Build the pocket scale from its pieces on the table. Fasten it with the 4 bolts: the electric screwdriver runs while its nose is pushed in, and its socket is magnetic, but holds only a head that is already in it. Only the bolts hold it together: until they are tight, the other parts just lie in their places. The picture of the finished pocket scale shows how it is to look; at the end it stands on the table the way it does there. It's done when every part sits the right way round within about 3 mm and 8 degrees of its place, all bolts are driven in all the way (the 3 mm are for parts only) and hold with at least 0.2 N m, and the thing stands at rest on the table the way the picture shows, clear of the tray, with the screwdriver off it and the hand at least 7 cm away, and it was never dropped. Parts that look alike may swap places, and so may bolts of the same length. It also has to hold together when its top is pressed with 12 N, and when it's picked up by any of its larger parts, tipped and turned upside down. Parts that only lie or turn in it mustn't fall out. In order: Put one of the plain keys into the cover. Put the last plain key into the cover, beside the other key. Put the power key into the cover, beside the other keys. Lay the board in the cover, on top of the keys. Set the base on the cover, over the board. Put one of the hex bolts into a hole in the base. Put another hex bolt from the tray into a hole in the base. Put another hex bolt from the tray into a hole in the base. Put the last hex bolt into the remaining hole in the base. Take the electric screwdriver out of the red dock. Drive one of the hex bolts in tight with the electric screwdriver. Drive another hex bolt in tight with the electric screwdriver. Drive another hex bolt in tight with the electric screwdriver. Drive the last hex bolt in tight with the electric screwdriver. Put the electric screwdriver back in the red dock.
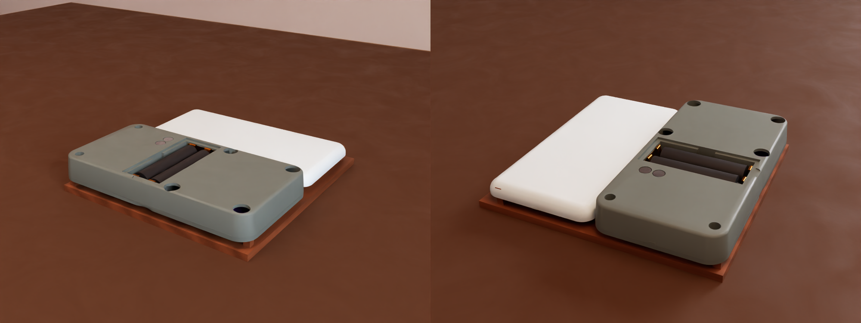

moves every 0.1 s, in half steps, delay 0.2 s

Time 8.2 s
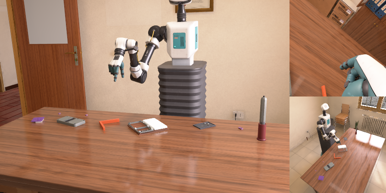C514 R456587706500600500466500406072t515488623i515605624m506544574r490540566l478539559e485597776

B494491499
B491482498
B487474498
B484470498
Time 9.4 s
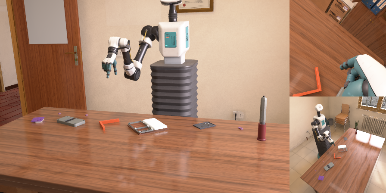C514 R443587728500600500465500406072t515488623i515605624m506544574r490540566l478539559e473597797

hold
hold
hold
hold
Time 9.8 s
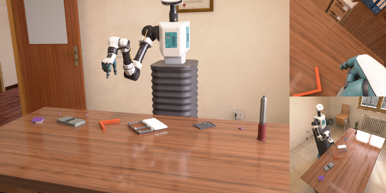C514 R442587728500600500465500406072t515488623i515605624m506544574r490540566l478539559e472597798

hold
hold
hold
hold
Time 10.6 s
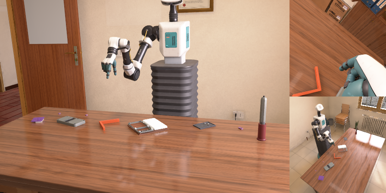C514 R441588729500600500464500407063t515492624i515597625m506544574r490540566l478539559e472597799

R451562550492530487500t500509493i501489485
R447564549492532487500t500512485i501490489
R441566549491532489500t500511485i501490497
R441564549489532488500t501511489i501495500
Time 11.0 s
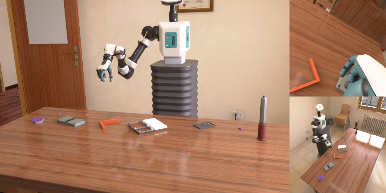C514 R431600738509599494446500416038t516507620i516577609m506544574r490540566l478539559e460597821

R441564549489532490500t501511495i501495500
R441564549489532490500t501510498i500496500
R441566547489532490500t500503500i500496500
R441566549487532490500
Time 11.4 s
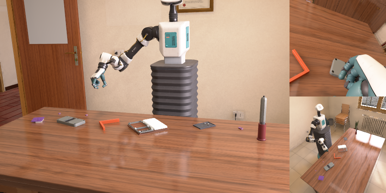C514 R419615748514598485428500430020t517522607i517570608m506544574r490540566l478539559e449587847

R443568549487534492500t500501500
R443568549487534494500
R445568547487532494500t500501499
R445564549487532494500t501502499i501496499m500500499r500500499
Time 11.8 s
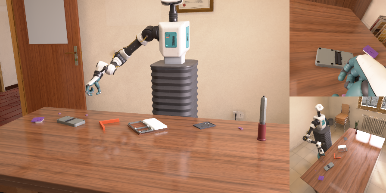C514 R407627756516595474415500447016t517524607i517567608m506544574r490540566l478539559e447578859

R445562549487532494500i500500499m501500500r500499500
R452554542488528496500i500501500m500500501
R461546531490522499500m500500501
R471536522492518501500
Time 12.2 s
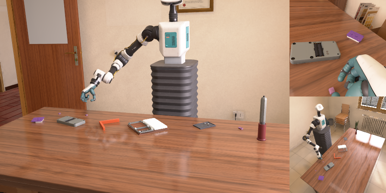C514 R394643767513591460405500470013t517527606i518566607m507544574r490540566l478539559e450580863

R479526517494514499500t500500501r500501500
R490512511
hold
hold
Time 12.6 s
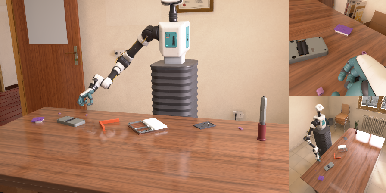C514 R388651772509588454402500481013t518527606i517567608m506544575r490540566l478539559e454585861

hold
R502498498
hold
hold
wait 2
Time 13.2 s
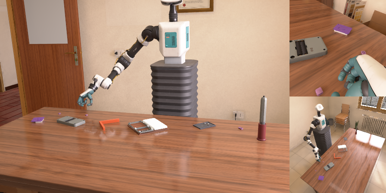C514 R387651772509588454402500481013t518527607i517567608m506544575r490540566l478539559e454585861

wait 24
R502496498500502500500i500499500
R503500494500510502500t500501500
R506506489500520502500
R508512485500528500500
R509516481500532500500
R507516479500534500500
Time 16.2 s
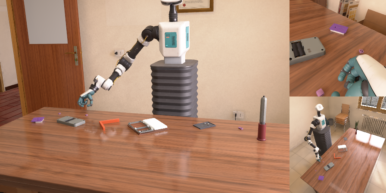C514 R387652771505588453401499489012t518528607i517566608m506544575r490540566l478539559e456588859

R507516479500534500500
R507514481500534502500
R506512483502532502500
R506510485502528500500
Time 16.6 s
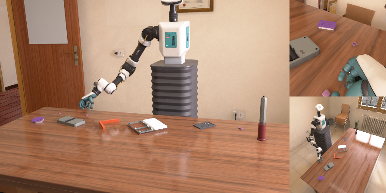C514 R388655767494588453401500513012t518528607i517566608m506544575r490540566l478539559e464597850

R506510487500524500500
R506510489500522500500
R506508489500520500500
R505506491500516500500
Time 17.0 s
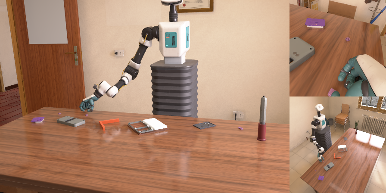C514 R389659764483588456406499535012t518528607i517566608m506544575r490540566l478539559e469603840

R505506493500514500500
R503508494500510502500
R502514498
R502514498500502500500
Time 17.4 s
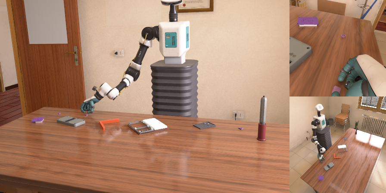C514 R389661762478588458411500546012t518528607i517566608m506544575r490540566l478539559e472604833

R502512498
R502506500
hold
hold
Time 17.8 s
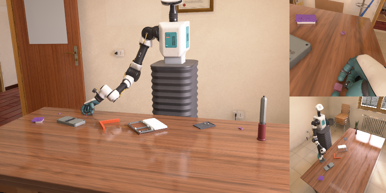C514 R389664762477588459412499547012t518528607i517566608m506544575r490540566l478539559e473605830

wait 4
R502498500
R500500500
R500502500
R500504500
R502496500
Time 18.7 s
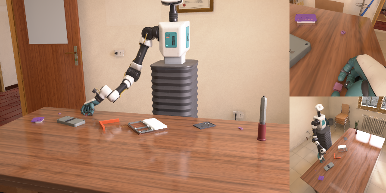C514 R389665762477588459412499547012t518528606i517566608m506544575r490540566l478539559e473605830

hold
hold
hold
hold
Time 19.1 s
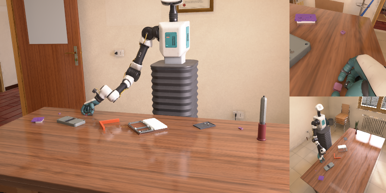C514 R389665762477588459412499547012t518528607i517566608m506544575r490540566l478539559e473605830

hold
R500496500
R500494500
R500492500t500504500i501495500
R502492500
Ri500495500
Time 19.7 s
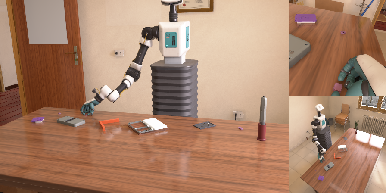C514 R389664762477588459412499547011t518528607i517566608m506544575r490540566l478539559e473605830

Rt500502500i500495500
Rt500502500i500495500
Rt500502500i501495500
Rt500500499i500499500
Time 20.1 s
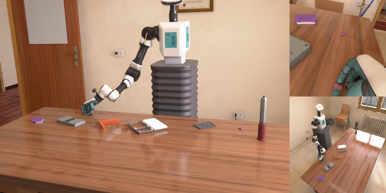C514 R389664762477588459412499547005t518532607i518561608m506544575r490540566l478539559e473605831

Rt500501498i500498498m500500499r500500499
Rt500502498i500497498m500500497r500500497l501501498
Rt500503499i501496498
Rm500500497r500500497l501500497
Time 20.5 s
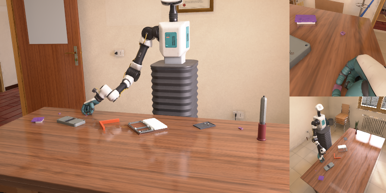C514 R389664762477588459412499547003t518533606i518558608m506544574r490540566l478539559e473605831

Rm500500497r500500497l500500498
Rm500500497l500500498
Rt500503498m500500497r500500497l500501498
Rm500500497r500501498
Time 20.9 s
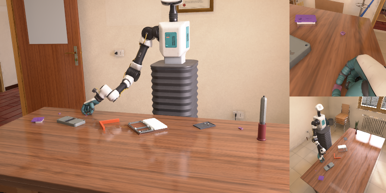C514 R389664762477588459412499547003t518533607i519558608m506544570r490540562l479539556e473605831

hold
Rr499501499l500500499
hold
hold
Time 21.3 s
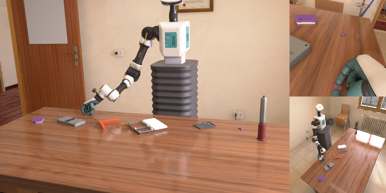C514 R389664762477588459412499547003t518533607i519558608m506544566r490541559l478540554e473605831

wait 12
R502492500502496500500
R502488500506488499500t500502499
R500486500510478497500i500497499m500500501r500500501l501500501
R500490500512472498500
R500492500512468498500m500500502
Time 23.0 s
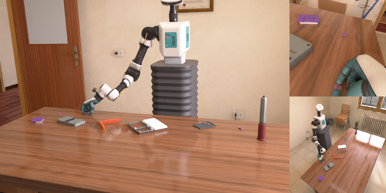C514 R389663762479589460410499544003t518533607i519558608m506544566r490541559l478540554e472605832

R500494500513466496500r500500501l500500501
R500492500515466496500
R500494500514466498500t501501499m500500501r500500501
R500494498514466498500
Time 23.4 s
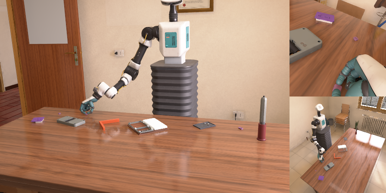C514 R389662762491594466402498519003t518533607i518558609m507544568r490541560l479540555e469603835

R500494498514466498500t500501499
R500494498514466500500l501500501
R500494500514466502500
R500496498514466504500
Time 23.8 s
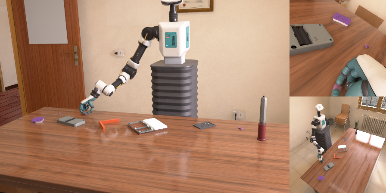C514 R389662762500597475400499494003t519533607i518558609m507543569r490541561l478540555e466601837

R502496498513466506500m500500501
R502496498513468506500
R502496500514468504500
R500496500514466504500
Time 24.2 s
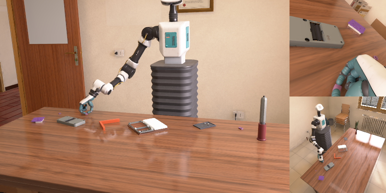C514 R389662763502599484404497472003t518533607i518558609m507543569r490541561l479540556e463599838

R500496500514466504500
R500496500513466506500
R502496500511466508500
R502498500509466509500
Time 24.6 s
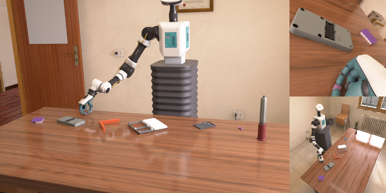C514 R389662763501600496415499447003t518533607i518558609m507543570r490541561l479540556e461598838

R502498500509466511500
R502496498511466512500
R502494498511468512500
R502494498509468511500
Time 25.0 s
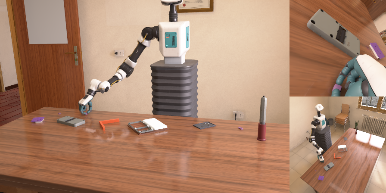C514 R389662764494600503431498427003t518533607i518558609m507543570r490541561l479540556e460597839

R502496500509466511500
R502496500512474516500
R502496500515488524500t499501499
R504498499518498531500i501497498
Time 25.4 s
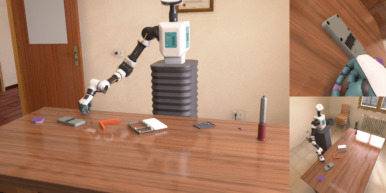C514 R388661764484598507451499413003t518533607i518558609m507543570r490541561l479540556e459596840

R504498499518500533500
R505498497518500533500
R504498499518500533500
R504498499516500530500
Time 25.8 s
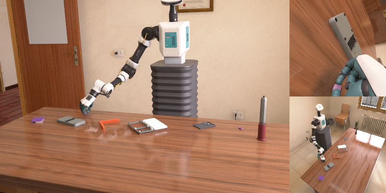C514 R388661764466592517453499412003t518533607i519557608m507543570r490541561l479540556e464600837

R504498499514500528500
R504500499514500528500
R502502498513500526500
R502502498511500522500
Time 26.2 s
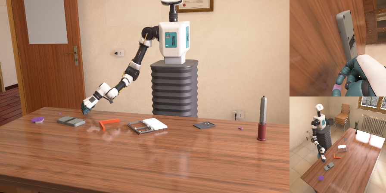C514 R387661764445578529453500412003t518533607i519557608m507543570r490541561l479540556e471604833

R504500499509500519500t500501499
R504500501510500517500
R502500500508500515500
R502500500507500511500
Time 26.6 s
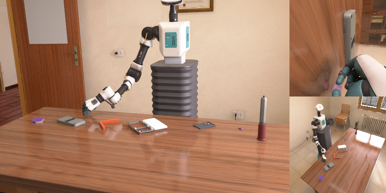C514 R387661764434566535453499412003t518533607i519557608m507543570r490541561l479540556e475606830

R502498500505500509500
R502498500503500508500
R502498500501500506500
R502498500501500504500
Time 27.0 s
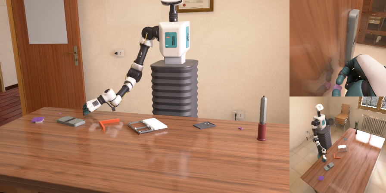C514 R387661764429559538453500412003t518533607i519557608m507543570r490541561l479540556e476606828

hold
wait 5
R500498500
R500500500
R500500500i500498499
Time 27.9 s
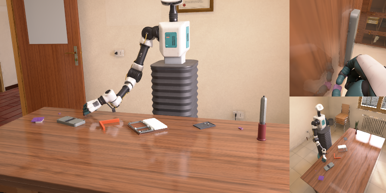C514 R387662764427557538453499412003t518533607i519557608m507543570r490541561l479540556e476606828

R502502500
R502502500
R502502500
R502502500
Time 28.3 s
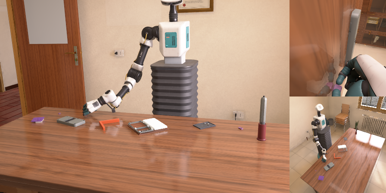C514 R387662764427557538453499412003t518533607i519557608m507543570r490541561l479540556e476606827

R502502500t501501499
R502496500
hold
hold
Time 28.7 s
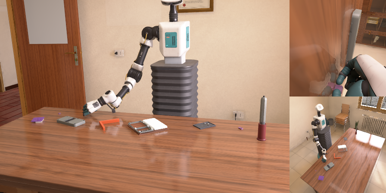C514 R387663764427557538453499412003t517533607i518558608m507543570r490541561l479540556e476606827

hold
hold
hold
hold
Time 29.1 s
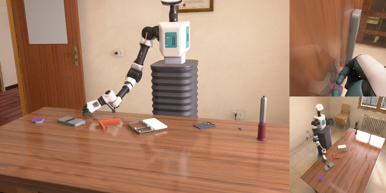C514 R387663764427557538453499412003t518533607i518558608m507543570r490541561l479540556e476606827

hold
Ri500498499
Ri500499500
Rt500499500i500501500
Rt500496502i500504500
Rt500493502i499507500
Rt500492501i499508500m500500502r500500502l500500502
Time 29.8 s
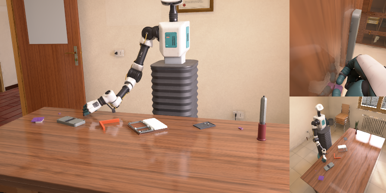C514 R387663764427557538453499412003t518533606i518558609m507543570r490541561l479540556e476606827

Rt500492500i499505499m500500503l500499502
Rm500500503r500500502l500499502
R502496502500500498500t500497499m500500502r500500502
R500488502496500487500m500500502l500500502
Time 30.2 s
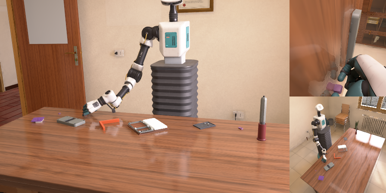C514 R387663764427557538453499412015t517525607i517566608m507543572r490541563l479540557e476606827

R498480502489500478500t500501499
R498474502484500472500t500504500r500499501
R498474502484500470500t500505500i501495500r500499501
R491478505482500467500t500505500
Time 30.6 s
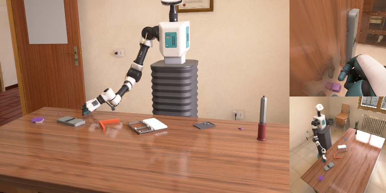C514 R387661764432564536453500412017t517523606i517567608m507543574r490541565l478539559e475606829

R485484508482500465500t500504500i500495500
R480494511482500465500t500503500i500495500
R480502511482500465500t500503500i500495500
R489508509482500465500t500503500i500495500
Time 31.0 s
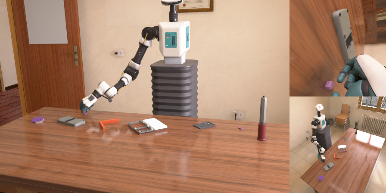C514 R385658765450582526453500412009t517528606i518562608m507543574r490540566l478539560e468602835

R497510504482500467500t500504500i501495500
R504506499482502469500t500504500i501495500
R509502495484502472500t500504500i501495500
R511498493487500474500t500504500
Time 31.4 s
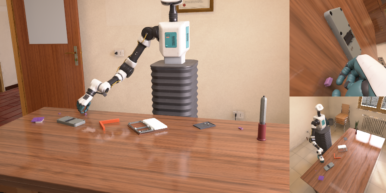C514 R383661767471595515454500411002t517532607i519556608m507543574r490540566l478539560e460597838

R511496495487500476500t500503500
R511496495487500478500t500503500
R511492495489500480500t500495500i498511500
R509480495494500487500t500490499i498515500
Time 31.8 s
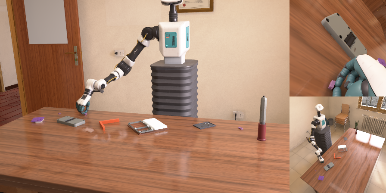C514 R385662765490599505453500412000t517537607i520551608m507543574r490540566l478539560e455593839

R502470498t500490500
R500468502
R500470502
hold
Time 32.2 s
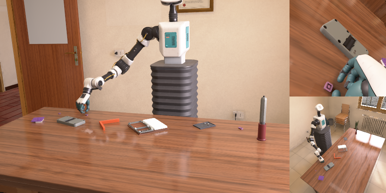C514 R387659764500600500453500412010t517529606i518565608m507543574r490540566l478539560e452590841

R502492500
hold
R502496500
hold
hold
